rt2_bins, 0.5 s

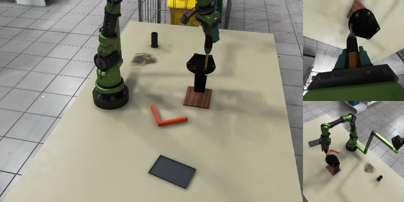R 437 38 353, 26 25 -93, -68 73 1, 35. Camera 465 -1109 898, -19 77 -61, 97 23 -1

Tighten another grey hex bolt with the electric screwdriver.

0 160 150 133 135 140 128 251
